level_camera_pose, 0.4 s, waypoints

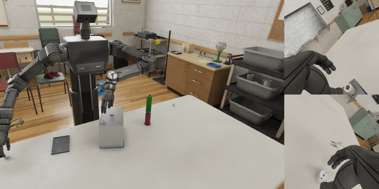R -688 749 751, 0 100 0, 5 0 -100, 38, tips 12 14 105, 20 65 105, 6 65 106, -8 34 56, -18 33 50. L -182 548 892, -9 96 -26, -6 26 96, 38, tips 12 -14 104, 20 -64 105, 6 -65 105, -8 -34 55, -18 -32 50. Base. Camera 791, 2 44 90, 100 -5 0
R328687438500600500505500400038t500500500i500500500m500500500r500500500l500500500 L454637473491596474494526596038t500500500i500500500m500500500r500500500l500500500 B500500500

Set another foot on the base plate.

L457614481470577444514561578038
